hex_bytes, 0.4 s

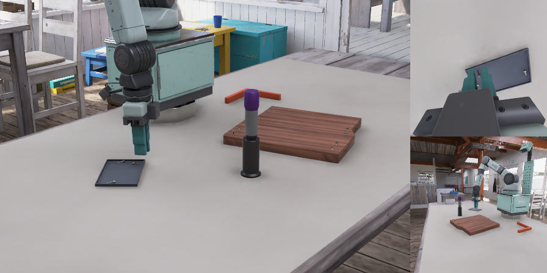R -159 534 1380, 2 100 -1, -22 -1 -98, 13. Camera 583, -1 34 94, 100 1 0

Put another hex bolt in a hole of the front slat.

7687D57F4802BED7FEDB4
